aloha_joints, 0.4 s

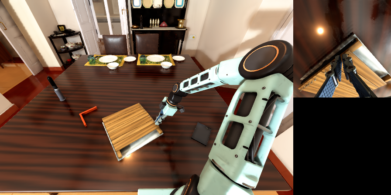R joints 40 42 44 113 -11 38 -90, 473 58 68, -2 37 -93, -100 -7 0, 6. Torso joints 303. Base. Camera 4 135 688, 75 -1 -66, -1 -100 0
[0.706, 0.739, 0.765, 1.964, -0.185, 0.659, -1.563, 0.04, 0.303, 0.000, 0.000, 0.000]

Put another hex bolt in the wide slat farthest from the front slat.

[0.702, 0.747, 0.761, 1.955, -0.189, 0.665, -1.564, 0.00, 0.303, 0.000, 0.000, 0.000]
